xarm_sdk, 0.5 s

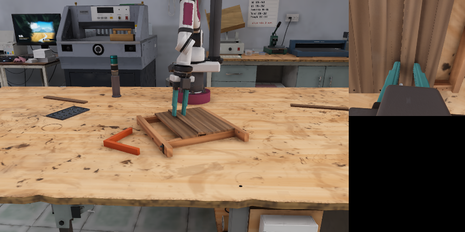R 336 -57 47, 4 -9 -100, 42 -90 10, 26. Camera 1349 -32 384, -94 -4 -33, -4 100 -1
arm.set_servo_cartesian([336.5, -57.1, 47.2, 174.4, -0.1, 25.1])
arm.set_gripper_position(276)

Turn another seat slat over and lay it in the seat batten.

arm.set_servo_cartesian([336.6, -57.1, 44.7, 178.2, 0.0, 25.2])
arm.set_gripper_position(214)
